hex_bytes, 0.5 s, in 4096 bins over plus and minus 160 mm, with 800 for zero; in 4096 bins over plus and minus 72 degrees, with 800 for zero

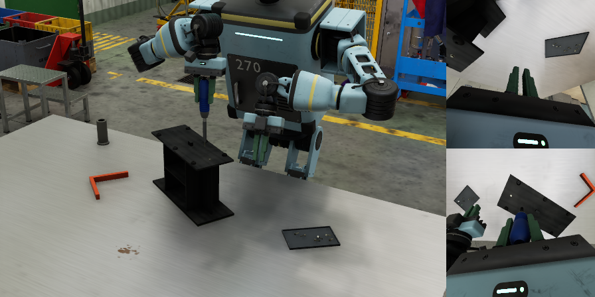R -51 605 1629, -4 99 -13, -96 0 28, 29. L 108 752 1546, -14 90 -41, 95 0 -31, 10. Base. Camera 966, 0 42 91, 100 -1 0

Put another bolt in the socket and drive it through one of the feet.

8575057B9800800800FF0824ACBA516C49DD39CE92800800800
